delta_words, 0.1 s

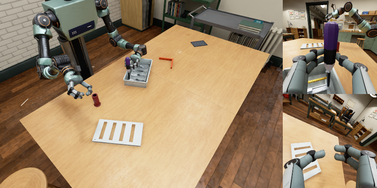R -274 572 535, 61 36 -71, -52 -49 -70, 20, tips 0 -19 129, 12 18 131, -12 18 131. L -102 737 1000, -45 4 -89, -89 1 45, 24, tips 0 21 145, 12 -21 146, -12 -20 146. Base. Camera 877, -1 72 69, 100 1 0

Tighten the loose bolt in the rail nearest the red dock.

R right 0 tipaway 0t500501500i500500500m500500500 L right 1 up 1 near 1 tipaway 0 close 15t500476489i500517494m500518493 B500500500
